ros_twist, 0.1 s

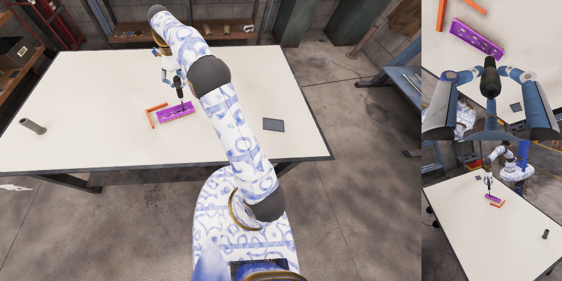R 585 271 205, 1 -4 -100, 40 -92 4, 30, tips 0 -24 146, 18 10 146, -21 11 146. Base. Camera 5 148 700, 48 -2 -88, -5 -100 0

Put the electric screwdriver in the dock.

twist: {linear: {x: -0.023, y: 0.010, z: 0.000}, angular: {x: -0.10, y: -0.12, z: 0.00}}
gripper: {position: 0.014}
thumb: {thumb_x: 0.000, thumb_y: 0.041, thumb_z: -0.028}
index: {index_x: -0.038, index_y: -0.018, index_z: -0.025}
middle: {middle_x: 0.047, middle_y: -0.033, middle_z: -0.030}
cmd_vel: {linear: {x: 0.000, y: 0.000}, angular: {z: 0.00}}
